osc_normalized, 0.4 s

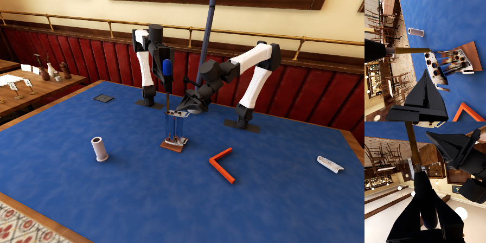R 343 -31 319, 72 68 -18, -69 73 0, 34. L 341 15 202, 61 -52 -59, -45 39 -81, 0. Camera 900 226 560, -77 -26 -58, -35 94 4

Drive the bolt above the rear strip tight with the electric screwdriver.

[0.000, 0.000, 0.000, 0.000, 0.000, 0.000, 0.37, 0.001, 0.001, -0.002, 0.000, 0.000, 0.000, 1.00]
